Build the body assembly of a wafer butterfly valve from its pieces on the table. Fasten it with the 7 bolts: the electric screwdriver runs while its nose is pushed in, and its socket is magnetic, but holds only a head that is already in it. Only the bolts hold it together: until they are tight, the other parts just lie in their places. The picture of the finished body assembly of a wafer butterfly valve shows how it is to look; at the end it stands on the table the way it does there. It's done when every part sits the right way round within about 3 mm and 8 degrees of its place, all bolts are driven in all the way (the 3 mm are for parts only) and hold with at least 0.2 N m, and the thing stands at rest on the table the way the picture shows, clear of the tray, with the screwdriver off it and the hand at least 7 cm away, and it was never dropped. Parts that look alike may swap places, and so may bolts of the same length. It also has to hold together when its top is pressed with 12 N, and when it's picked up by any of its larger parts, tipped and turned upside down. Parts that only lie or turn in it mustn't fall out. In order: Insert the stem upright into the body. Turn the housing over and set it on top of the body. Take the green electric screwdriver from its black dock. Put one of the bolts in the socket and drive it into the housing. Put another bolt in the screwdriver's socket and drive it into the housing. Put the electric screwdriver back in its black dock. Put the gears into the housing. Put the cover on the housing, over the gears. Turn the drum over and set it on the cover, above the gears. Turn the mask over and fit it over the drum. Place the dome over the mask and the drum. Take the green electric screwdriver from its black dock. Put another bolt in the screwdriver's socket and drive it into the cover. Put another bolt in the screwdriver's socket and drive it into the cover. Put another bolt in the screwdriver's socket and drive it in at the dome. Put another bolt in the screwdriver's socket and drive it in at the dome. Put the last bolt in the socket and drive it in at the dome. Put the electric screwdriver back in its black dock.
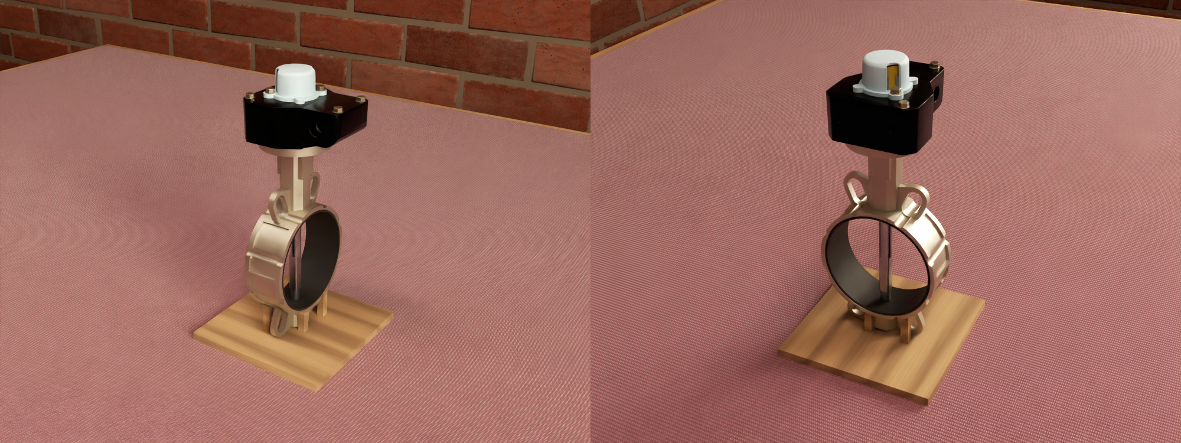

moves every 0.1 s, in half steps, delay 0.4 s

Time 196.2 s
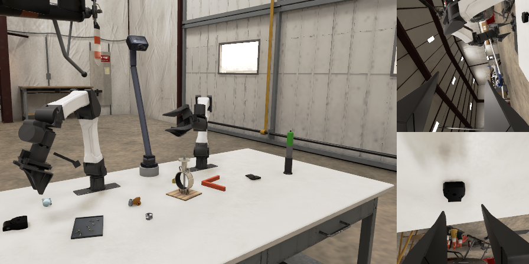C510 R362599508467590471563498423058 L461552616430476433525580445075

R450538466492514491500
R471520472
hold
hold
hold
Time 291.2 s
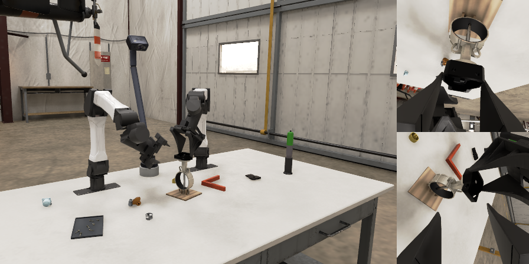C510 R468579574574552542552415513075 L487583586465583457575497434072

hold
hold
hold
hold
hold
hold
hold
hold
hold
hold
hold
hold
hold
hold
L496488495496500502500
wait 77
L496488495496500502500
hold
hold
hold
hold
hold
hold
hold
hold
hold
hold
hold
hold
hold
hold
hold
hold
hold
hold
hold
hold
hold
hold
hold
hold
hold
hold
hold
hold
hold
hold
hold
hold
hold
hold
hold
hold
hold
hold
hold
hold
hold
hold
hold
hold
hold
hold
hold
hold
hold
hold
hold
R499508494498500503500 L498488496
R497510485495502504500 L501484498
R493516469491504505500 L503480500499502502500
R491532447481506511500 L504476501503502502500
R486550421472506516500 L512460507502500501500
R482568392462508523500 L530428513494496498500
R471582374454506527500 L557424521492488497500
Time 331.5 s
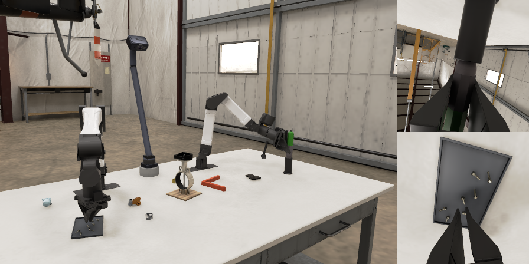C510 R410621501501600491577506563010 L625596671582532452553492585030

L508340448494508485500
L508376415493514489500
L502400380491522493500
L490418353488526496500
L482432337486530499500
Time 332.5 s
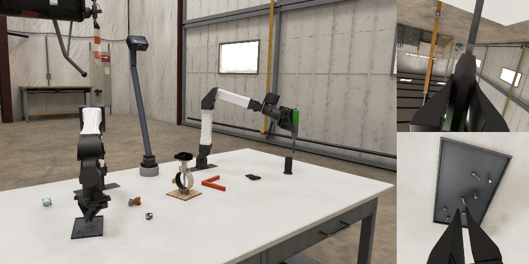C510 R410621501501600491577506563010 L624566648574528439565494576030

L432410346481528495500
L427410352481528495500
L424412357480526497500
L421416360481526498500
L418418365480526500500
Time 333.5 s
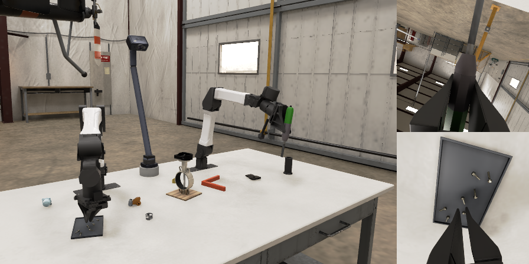C510 R410621501501600491577506563010 L597558595542530414588509546030

L368420390480526502500
L367420397481526505500
L364422404481524505500
L358422412481524505500
L351422422482524506500
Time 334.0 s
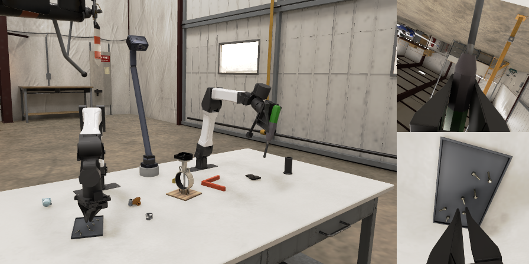C510 R410621501501600491577506563010 L574554575523530407594516529030

L344422430481526508500
L341422437481526508500
L342422443481526508500
L341426447483524509500
L341430447481524511500
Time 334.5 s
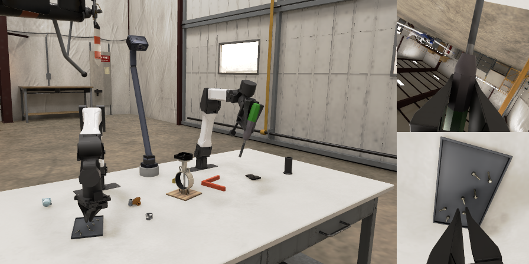C510 R410621501501600491577506563010 L548551560505530405597522512030

L343434444477524510500
L349452443477522510500
L359482444481520511500
L365502443484520511500
L361510445483518512500
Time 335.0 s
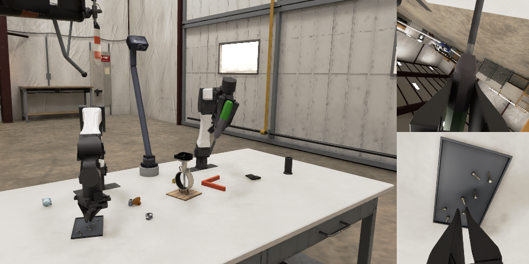C510 R410621501501600491577506563010 L519547552486530405596528495030

L352514449483520512500
L342516453482520514500
L333518461483522515500
L332518471482522516500
L334516479482520516500
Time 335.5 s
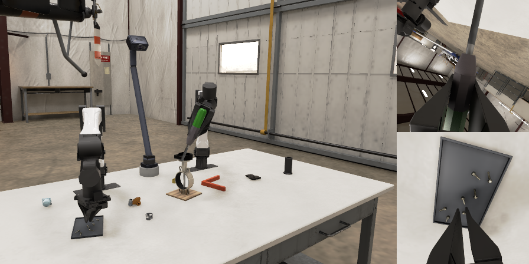C510 R410621501501600491577506563010 L493555546471532410593534482030

L337514488482520516500
L342508491482518516500
L352502494481516518500
L376494497479514517500
L411482494481508515500
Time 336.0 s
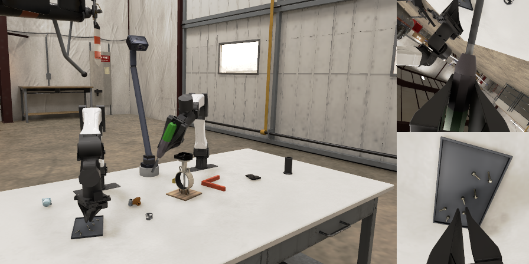C510 R410621501501600491577506563010 L464567544457533416587539470030

L446468488479504514500
L471456482
hold
hold
hold
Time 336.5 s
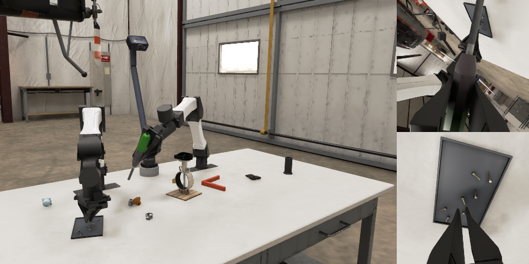C510 R410621501501600491577506563010 L441576548446533423582543462030

hold
hold
hold
hold
hold
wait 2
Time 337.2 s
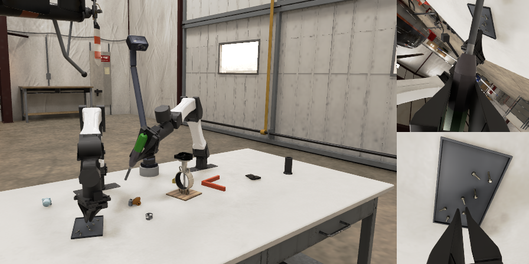C510 R410621501501600491577506563010 L440576548446532422581543461030

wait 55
L493450479
hold
hold
hold
hold
hold
hold
hold
hold
hold
hold
hold
R494508501
R500510497503496502500
R506514495504492501500
R508524496506490502500
R510534497509488502500
R508538499510490503500
R507538501510490503500
R508530499
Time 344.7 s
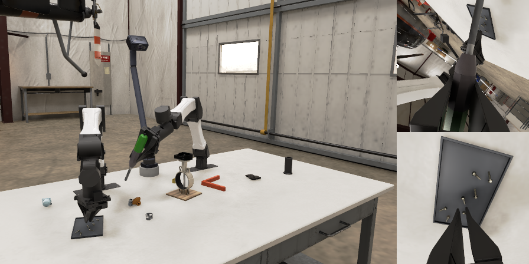C510 R410621501501600491577505564010 L440577548446532422581543461030

R508522499
R508516499504494501500
R508514499
hold
hold
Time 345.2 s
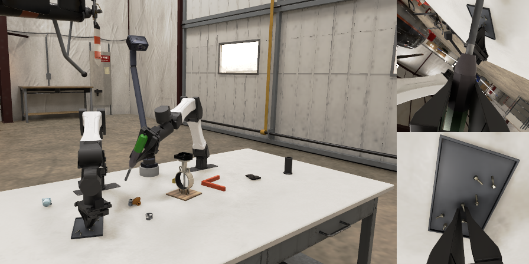C510 R411626502499600495575503566010 L440577548446532422581543461030

hold
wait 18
R506512499503496500490
hold
hold
hold
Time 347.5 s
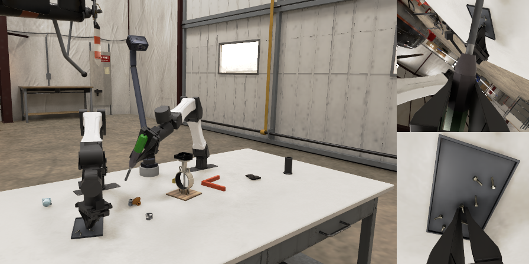C510 R411626502499600496574503567010 L440577548446532422581543461030

hold
hold
hold
hold
hold
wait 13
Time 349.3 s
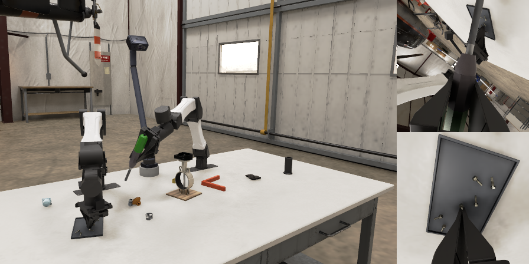C510 R411626502499600496574503567001 L440577548446532422581543461030

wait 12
R504500498500496500500
R505476496496496499500
R505456496494500498500
R501440498494504495500
R502424504496512492500
R500414513499518489500
R501420531504526488500
R497442556514536485500
R494464573522544484500
R495484585526552482500
R497494592531556483500
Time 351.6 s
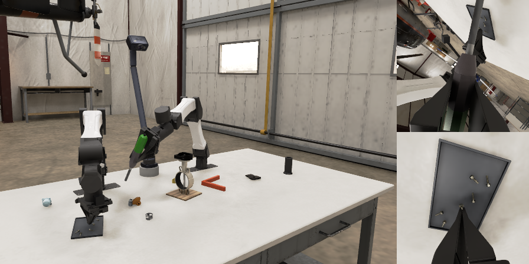C510 R411621503500600496576502565001 L440577548446532422581543461030

R504496589532558482500
R510490581529558482500
R514484574526558482500
R515480572526558482500
R516478568525560484500
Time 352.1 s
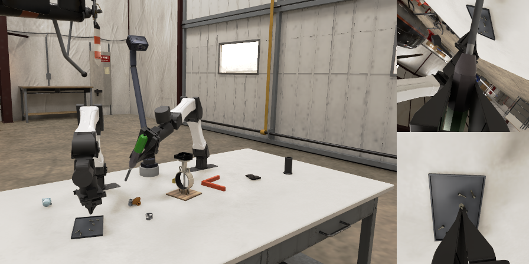C510 R409618513507599507588490546001 L440577548446532422581543461030

R518478568528560484500
R521478567529560485500
R525476565529558485500
R528476562531558486500
R527474559530558488500
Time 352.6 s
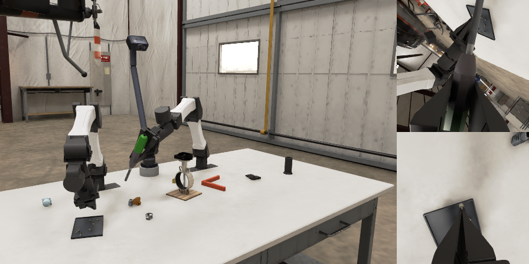C510 R409619525518596519597479515001 L440577548446532422581543461030

R527472556531558489500
R526474551530558488500
R527480544530558488500
R528484539528558486500
R530488536529558489500
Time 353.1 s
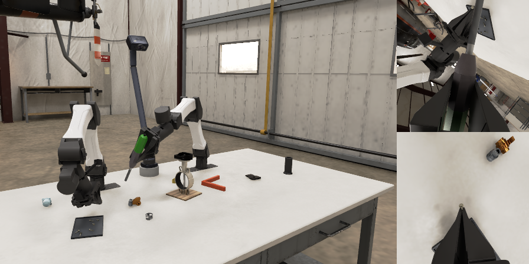C510 R411618535530591528595474483001 L440577548446532422581543461030

R530492533529556489500
R529492531529556489500
R528492526529556489500
R526490525530556491500
R527490524530554491500
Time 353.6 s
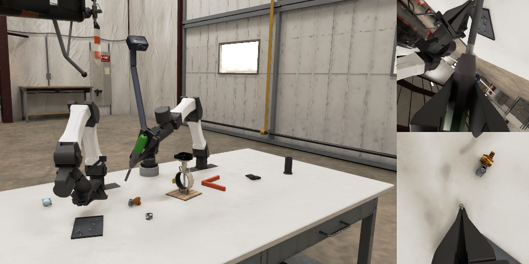C510 R414617544543584534584477452001 L440577548446532422581543461030

R527490521530554491500
R527490521531554489500
R527490521533554490500
R526488518533554490500
R525488517535552491500
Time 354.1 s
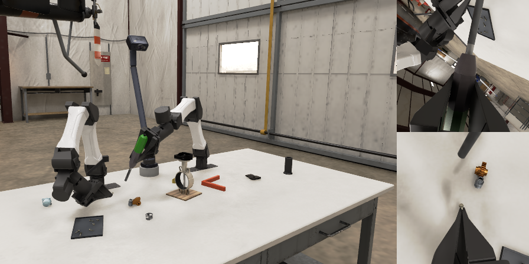C510 R417617551555575536567487427001 L440577548446532422581543461030

R523488513535552491500
R520488510535552491500
R520488510536552490500
R520488510536550490500
R521482509539548489500
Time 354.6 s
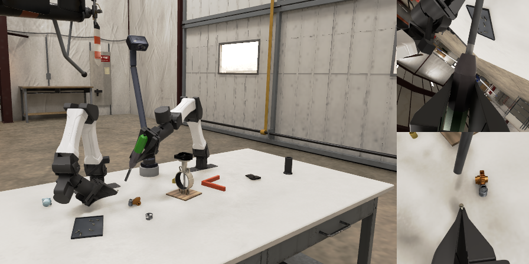C510 R420617558567565536545503411001 L440577548446532422581543461030

R524474506543546490500
R525466497542540492500
R526458490536534493500
R525456484529526495500
R521458486522520494500
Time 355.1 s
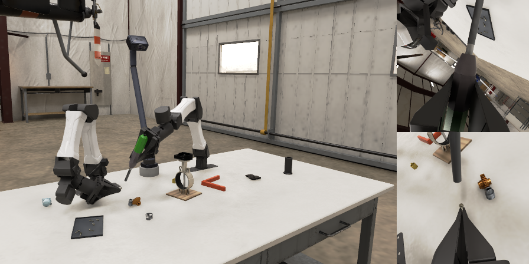C510 R423616563577555532523523405001 L440577548446532422581543461030

R517466491
hold
hold
hold
hold
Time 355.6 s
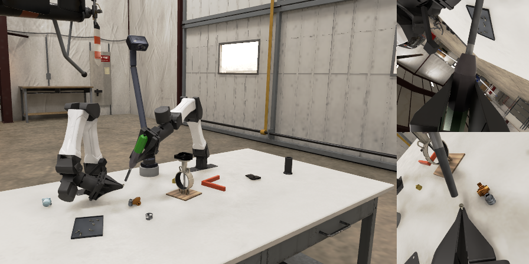C510 R426611562582549529510538408001 L440577548446532422581543461030

hold
R504486495502502497500
hold
hold
R504488495
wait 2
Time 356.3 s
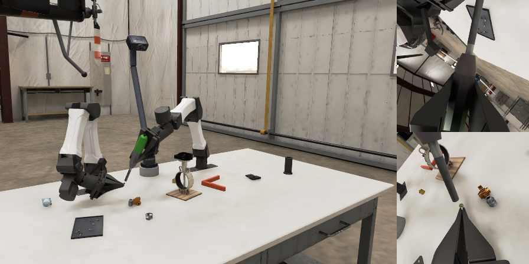C510 R427610562583547529508541409001 L440577548446532422581543461030

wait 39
L495436481
R504490498496500499500 L497412485474500510500
R503490500493498499500 L499392489471502511500
R503490500490498500500 L497386490
R506488499 L497386490470502512500
R506488499490498500500
R506488499490496500500
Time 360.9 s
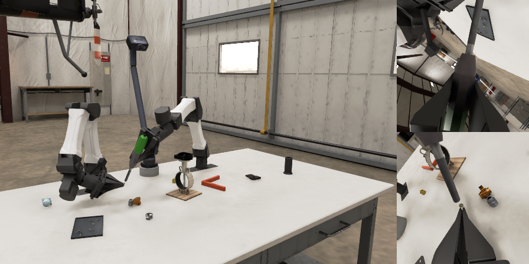C510 R427610562583547529508542410001 L440577548446532422581543461030

R505488496490498500500
R505488491490498500500 L495390491471502511500
R505488491488498499500 L493398492474502510500
R504488488 L491406495
R504488488
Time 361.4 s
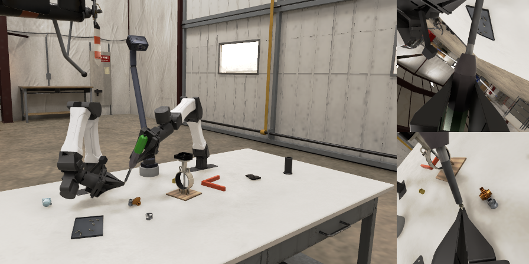C510 R427609562583548528509538408001 L440577547446532422581543461030

L492406494475502509500
hold
hold
hold
hold
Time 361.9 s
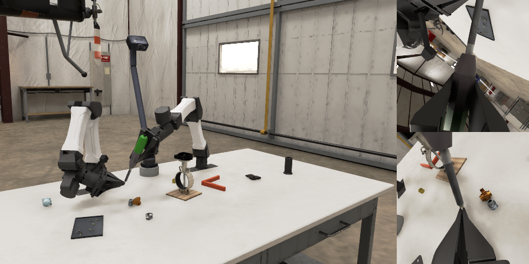C510 R428608562583549528510537407001 L440577548446532422581543461030

hold
hold
hold
hold
hold
hold
hold
hold
hold
hold
hold
hold
hold
hold
hold
hold
hold
hold
hold
hold
L493406492
hold
hold
hold
hold
hold
hold
hold
hold
hold
hold
hold
hold
hold
hold
hold
hold
R502492497496500499500 L495408491
R502494504498500499500 L495410491
L495412491
R504492505500500497500
hold
R504492508
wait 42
R504494505
R502496504
hold
R502494507
hold
R504492508
hold
hold
hold
hold
hold
hold
hold
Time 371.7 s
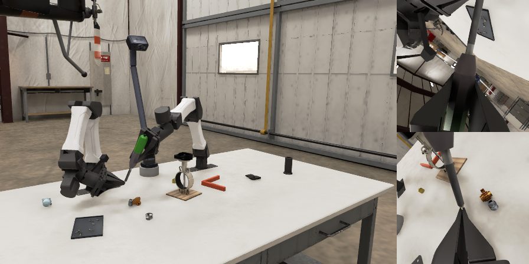C510 R428608562583549528510536407001 L440577548446532423581543461030

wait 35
R504488501499504494500 L490430497481504508500
R507476488501508488500 L479464511494508505500
R510462477502514481500 L469502527508512503500
R515450468502520474500 L462544542521516499500
R518438461502524468500 L457578558534518496500
R517428455503528464500 L455606571543522493500
R518424451502530461500 L454622578549522492500
R518424451 L454622578550522491500
R517428455503528464500 L458610571546522493500
R515438461502524468500 L465586559536518495500
R513448464500520474500 L468560544526516495500
R512460469499516479500 L474532530517514498500
R510470475497512485500 L481498518504510501500
R507484485497508490500 L490454503491506505500
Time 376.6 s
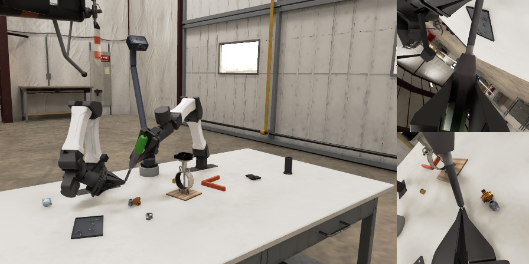C510 R428607562584547528510537408001 L438578549445534424581544461030

R504492488496504495500 L495432496482504506500
R504492488 L495428496481504508500
R504492488
R504492488498506496500 L494430498
hold
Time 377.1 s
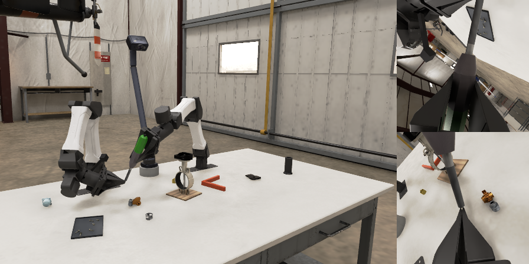C510 R428607562584547528510537408000 L439578548445534423581544461030

hold
hold
hold
hold
hold
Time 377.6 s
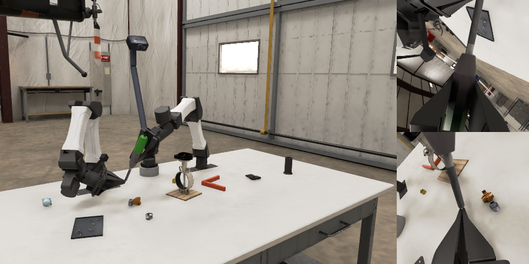C510 R428607562583548528510537408001 L439577548445533423581544462030

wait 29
R503494490498504496500 L492424497481504508500
R501496493498502499500 L496406492474502510500
R500498497500502500515 L499392489471500511500
R500498497500502500513 L499390489
hold
hold
hold
hold
hold
hold
hold
hold
